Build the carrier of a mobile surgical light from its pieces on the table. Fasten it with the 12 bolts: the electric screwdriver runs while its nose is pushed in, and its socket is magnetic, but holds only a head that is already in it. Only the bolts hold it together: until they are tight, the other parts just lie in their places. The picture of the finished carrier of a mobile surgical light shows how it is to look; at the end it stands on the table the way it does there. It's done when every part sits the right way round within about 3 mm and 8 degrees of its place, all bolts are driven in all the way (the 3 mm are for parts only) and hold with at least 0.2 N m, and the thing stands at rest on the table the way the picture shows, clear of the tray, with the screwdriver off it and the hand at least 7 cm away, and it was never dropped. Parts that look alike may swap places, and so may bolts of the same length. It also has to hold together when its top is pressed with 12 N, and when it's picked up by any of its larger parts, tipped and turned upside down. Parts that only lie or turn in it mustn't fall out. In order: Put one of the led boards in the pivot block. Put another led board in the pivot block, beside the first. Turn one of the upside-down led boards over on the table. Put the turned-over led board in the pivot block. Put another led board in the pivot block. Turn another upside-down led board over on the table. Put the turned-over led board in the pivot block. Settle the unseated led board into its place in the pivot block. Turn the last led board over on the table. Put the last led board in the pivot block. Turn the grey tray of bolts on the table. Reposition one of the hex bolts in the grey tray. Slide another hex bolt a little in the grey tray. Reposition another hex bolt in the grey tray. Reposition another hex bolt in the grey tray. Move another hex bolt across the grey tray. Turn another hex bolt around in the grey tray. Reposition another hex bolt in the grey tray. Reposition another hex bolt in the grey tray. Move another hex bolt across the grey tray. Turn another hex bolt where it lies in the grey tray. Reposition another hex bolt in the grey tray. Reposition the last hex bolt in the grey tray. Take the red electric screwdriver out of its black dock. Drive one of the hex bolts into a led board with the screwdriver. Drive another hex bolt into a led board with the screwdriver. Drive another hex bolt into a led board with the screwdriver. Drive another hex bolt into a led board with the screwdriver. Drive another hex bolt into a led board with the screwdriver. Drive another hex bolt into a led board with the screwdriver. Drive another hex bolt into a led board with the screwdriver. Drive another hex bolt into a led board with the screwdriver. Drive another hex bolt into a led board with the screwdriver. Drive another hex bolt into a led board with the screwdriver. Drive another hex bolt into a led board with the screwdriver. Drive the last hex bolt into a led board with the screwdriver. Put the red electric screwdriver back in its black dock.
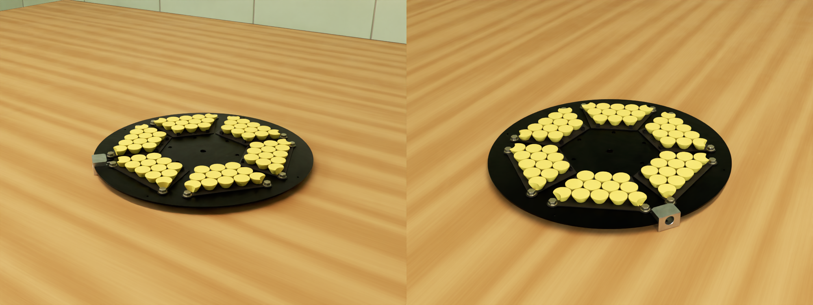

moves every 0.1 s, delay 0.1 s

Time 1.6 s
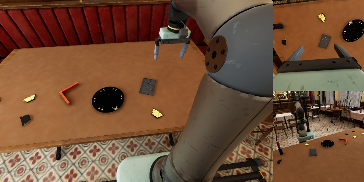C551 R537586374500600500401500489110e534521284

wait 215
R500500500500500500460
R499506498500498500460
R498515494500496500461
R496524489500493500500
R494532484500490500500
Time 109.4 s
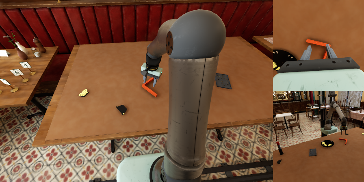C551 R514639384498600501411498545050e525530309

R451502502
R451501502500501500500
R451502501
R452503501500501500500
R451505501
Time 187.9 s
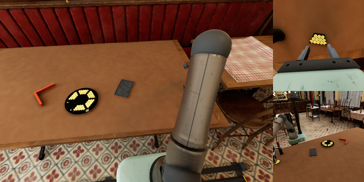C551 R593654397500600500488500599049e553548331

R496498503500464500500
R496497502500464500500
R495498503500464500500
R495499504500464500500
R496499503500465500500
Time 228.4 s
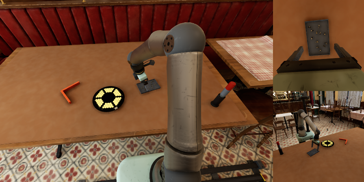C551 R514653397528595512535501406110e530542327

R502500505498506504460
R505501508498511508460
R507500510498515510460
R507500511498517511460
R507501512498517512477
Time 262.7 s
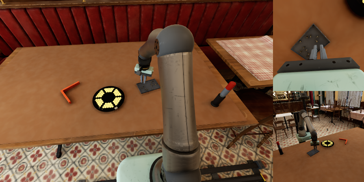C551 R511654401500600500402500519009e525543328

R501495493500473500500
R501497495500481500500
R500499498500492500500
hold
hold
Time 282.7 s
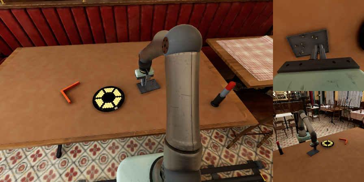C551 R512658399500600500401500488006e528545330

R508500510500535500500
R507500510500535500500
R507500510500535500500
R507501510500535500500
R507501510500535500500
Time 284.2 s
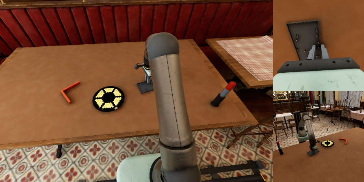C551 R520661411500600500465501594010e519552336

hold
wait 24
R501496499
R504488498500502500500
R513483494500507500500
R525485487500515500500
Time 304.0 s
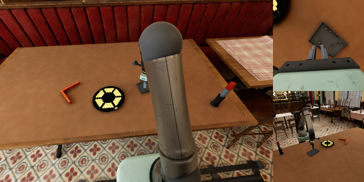C551 R516653391500600500545500589016e513539319

R497511502500503500500
R497516503500504500500
R497518502500504500500
R498515501
R499511501
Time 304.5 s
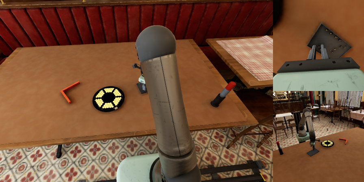C551 R514661392500600499550501587016e511543323

R501507500
hold
hold
R500499500500500500497
R500500500500500500496
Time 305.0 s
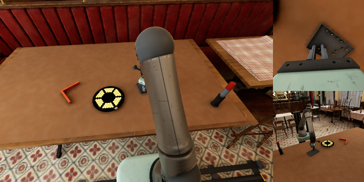C551 R514662392500600499550501587013e511543324

hold
R500500500500500500497
hold
hold
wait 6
R500495500500498500500
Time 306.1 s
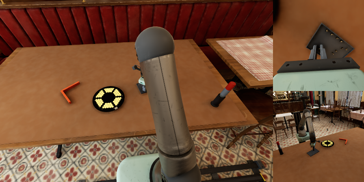C551 R514662392500600500550501587011e511543324

R500488500500495500500
R499488499500486500500
R499494497500474500500
R500498497500467500500
R500499497500466500500
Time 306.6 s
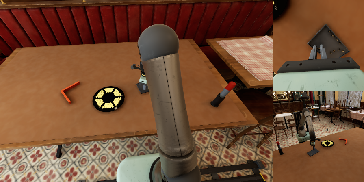C551 R514658391500600500522500597011e515540322

R499500496500466500500
R499500496500466500500
R500500497500466500500
R500500497500466500500
R500500497500466500500
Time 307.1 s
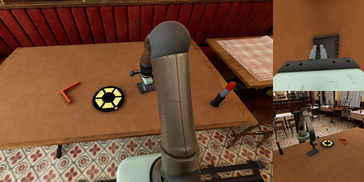C551 R514658389500600500457500590011e520539322

R499500497500466500500
R499500497499466500500
R500500497499466500500
R500500497500466500500
R499500497500466500500
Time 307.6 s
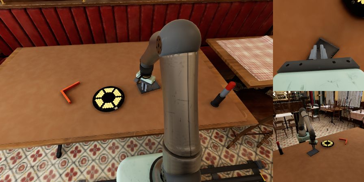C551 R513658387500600500411500545011e526538322

R499501497500467500500
R500503497500468500500
R500505497500476500500
R499509498500489500500
R499508500500496500500
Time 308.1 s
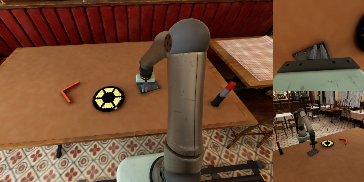C551 R513660385500600500400501492011e529539323

R500504500500499500505
hold
R500499500
hold
hold
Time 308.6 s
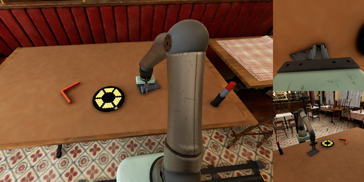C551 R513661385501600500400501491016e529539323

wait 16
R500498500
R500492500
R503486503500504500495
R509484509500510500500
R513485512500513500500
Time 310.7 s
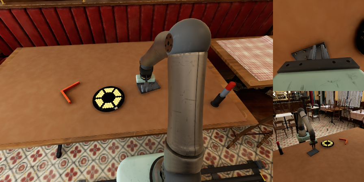C551 R514657387501600500400501495011e530538321

R512489511500513500500
R508493508500509500500
R503497504500504500500
hold
hold
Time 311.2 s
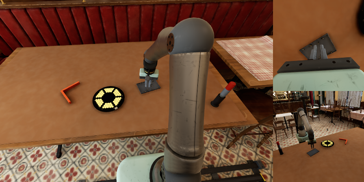C551 R518652391500600500401500512011e531538321

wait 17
R501503500
R501510502
R501516503500501500500
R500518503
R500516502
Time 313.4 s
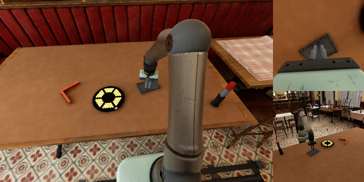C551 R518658392500600500401500513011e530540325

R500513502
R500509501
hold
hold
R501500500500500500497
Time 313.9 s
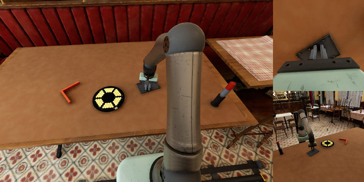C551 R518662392500600500401500513011e530542327

hold
R500500500
hold
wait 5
R500497500
R500490500500497500500
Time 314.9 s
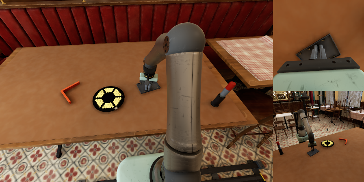C551 R518662392500600500401500513006e530542327

R501487499500490500500
R501491499500479500500
R501497499500471500500
R501500498500468500500
R502500498500467500500
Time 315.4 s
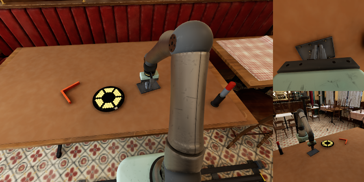C551 R519658391500600501404501471006e534540325

R501500499500467500500
R501500499499468500500
R501500498499468500500e515502501
R502500498500467500500
R502500499501467500500
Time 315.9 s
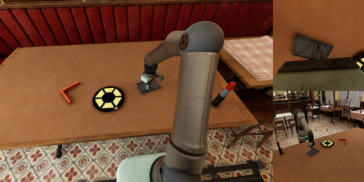C551 R520658390500600500440500420006e541541326

R501500499500468500500
R501500498500468500500
R501500499500468500500
R501500498500468500500
R501501498500468500500
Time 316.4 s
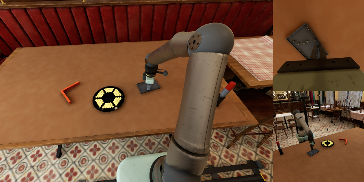C551 R521658389500600501499501400006e547542326

R501502498500470500500
R500505499500475500500
R500508500500486500500
R500509500
R500506500500499500500
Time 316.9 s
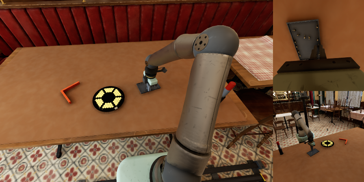C551 R521661389500600501535500406006e551544327

R499501500500499500503
hold
hold
hold
hold
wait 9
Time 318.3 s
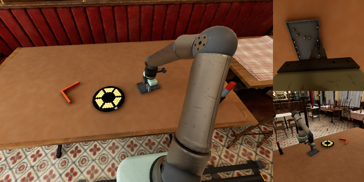C551 R521661389500600500536500407009e551544328

hold
hold
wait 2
R500500500500501500500
R501494501500504500500
R502487502500507500505
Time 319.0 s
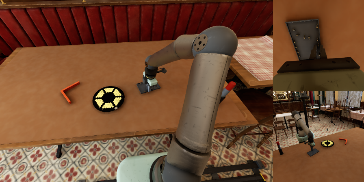C551 R521660389500600500533500406009e550544327

R503487505500517500500
R503492509500529500500
R503495511500534500500
R504496511500535500500
R504498511500535500500
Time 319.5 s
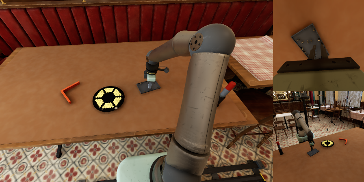C551 R523656394500600500482500402014e546542326

R503498510500536500500
R503498511500536500500
R504498511500535500500
R504498511500535500500
R503498511500535500500
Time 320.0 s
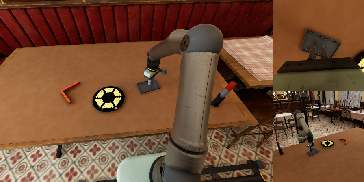C551 R524655400500600500423500436014e541544329

R503498511500535500500
R503498511500535500500
R503498511500535500500
R504498511500535500500
R503497510501532500500
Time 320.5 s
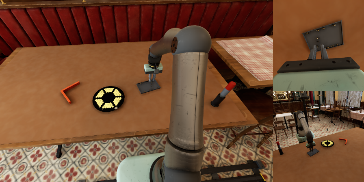C551 R526653406500600500400500499014e536546331

R502497509500528500500
R502498506500518500500
hold
hold
R500500500500500500500
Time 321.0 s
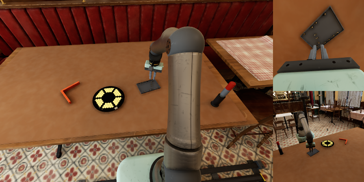C551 R527652409500600500404500527014e533547332

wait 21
R500503499
R499509498500499500500
R499515498500498500500
R499517498500497499500
R500516498
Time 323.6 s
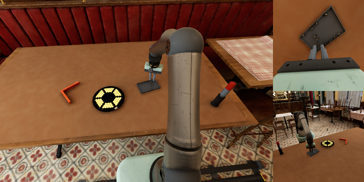C551 R526657408500600500403500525014e533548334

R500513499500499500500e504505505
R501509500
hold
hold
R500500500500500500497
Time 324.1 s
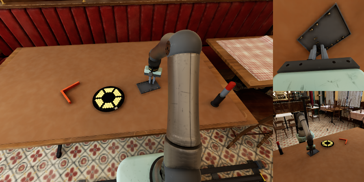C551 R527662408500600500403500523014e534550336

R500500500500500500496
hold
R500500500500500500497
hold
hold
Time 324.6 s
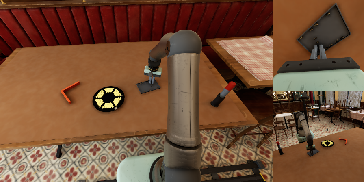C551 R527662408500600500403500523006e534550336

hold
hold
hold
hold
hold
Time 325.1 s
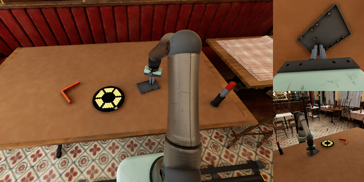C551 R527662408500600500403500523006e534550336

R500499500
R500493499500497500500
R501487498500492500500
R502489495500482500500
R503495492500471500500
R504499490500465500500
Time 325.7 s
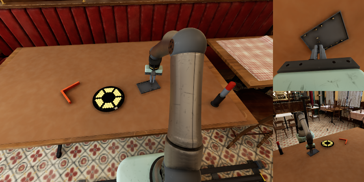C551 R527658406501600500400501496006e537547333

R504500490500464500500
R503501490500465500500
R503500490500465500500
R504500489500464500500
R505500489500464500500
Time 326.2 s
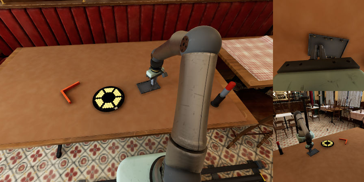C551 R530658400500600501426501433006e544545329

R505501490499465500500
R504501491499465500500
R504501491500465500500
R504502490500467500500
R503506493500478500500
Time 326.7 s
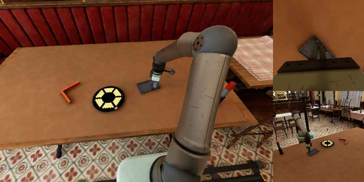C551 R532659394500600501484501401006e551544327

R501510496500490500500
R500507499
R500502500500499500504
hold
hold
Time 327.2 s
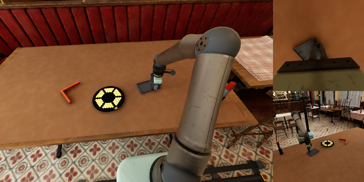C551 R533661393500600501494501400010e553545327

hold
hold
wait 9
R500494501500502500500
R499487502500505500500
R498486508500515500500
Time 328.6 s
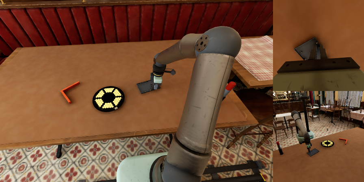C551 R533659394500600501490501401010e552543326

R498491515500527500500
R497494517500532500500
R496495518500533500500
R497496518500534500500
R497497518500533500500
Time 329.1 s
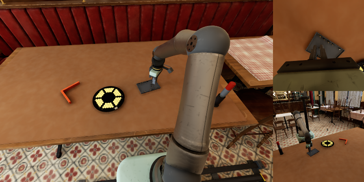C551 R531655403500600500436501423010e546545330

R497497517500533500500
R498498517500533500500
R498498515500530500500
R498498513500525500500e495507507
R498499509500516500500
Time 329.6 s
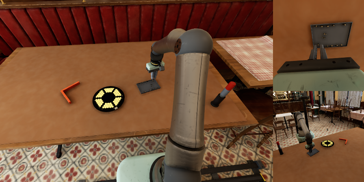C551 R529653412500600500404500471010e540549335

hold
R500499500
hold
hold
hold
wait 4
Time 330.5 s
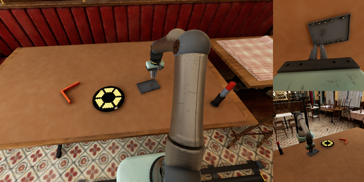C551 R529653413500600500403500476010e540550335

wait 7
R500501500
R501506499500499500500
R501513498500497500500
R501516497500496500500
R500516497500496500500
R500514498
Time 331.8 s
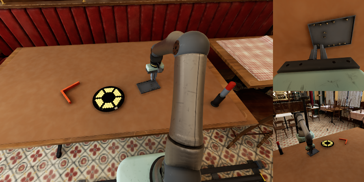C551 R529659411500600500404500471010e540552337

R500510500
R500505500
R500502500
hold
R500500500500500500497
hold
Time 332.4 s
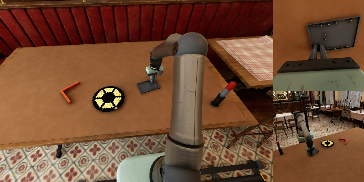C551 R529662411500600500404500471010e540553338

R500500500500500500509
R500500500500500500497
R500500500500500500497
hold
hold
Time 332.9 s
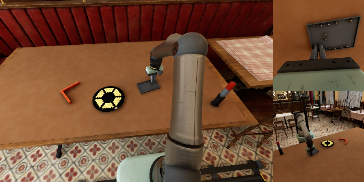C551 R529662411500600500404500471006e540553338

hold
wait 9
R500494500500502500500
R500488500500505500500
R500488501500514500500
R500494502500525500500
